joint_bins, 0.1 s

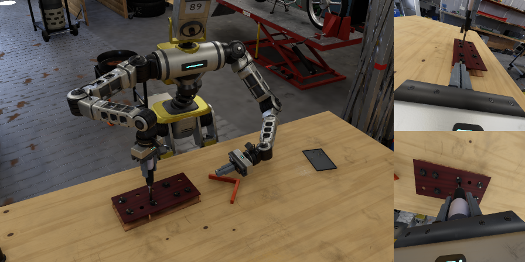R joints 80 65 -78 103 -94 94 8, 436 -323 958, 0 0 -100, 50 -87 0, 34. L joints 37 25 -57 77 -55 49 -89, 450 -50 865, 0 -98 -20, -100 0 1, 2. Torso joints 417. Base. Camera 1428 -606 1794, -76 36 -55, 42 91 0

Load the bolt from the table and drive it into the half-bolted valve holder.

128 128 128 128 128 128 128 0 128 128 128 128 128 128 128 1 128 128 128 128
